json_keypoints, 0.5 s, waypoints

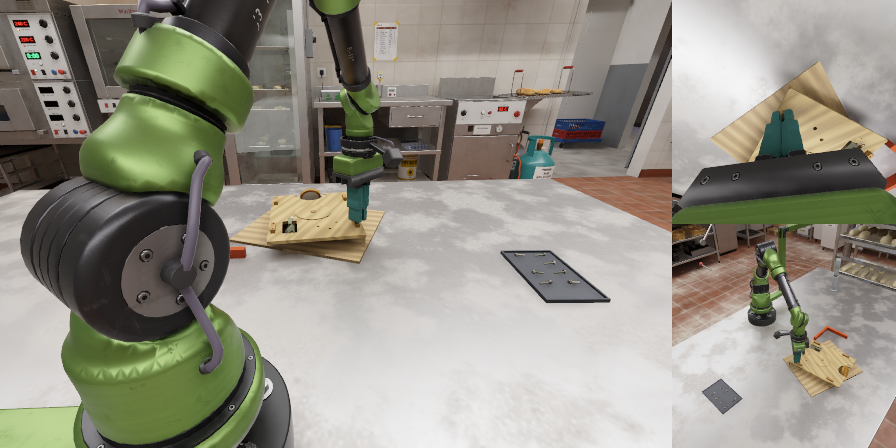R 403 -182 63, 0 0 -100, -70 72 0, 5. Camera -174 -122 314, 90 -2 -43, -3 -100 -1
{"arm": {"points": [402.9, -182.2, 183.0, 411.6, -190.6, 62.9, 394.2, -172.7, 63.0]}}

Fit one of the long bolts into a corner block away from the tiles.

{"arm": {"points": [401.9, -181.3, 181.0, 416.1, -191.6, 60.9, 387.5, -170.1, 61.0]}}
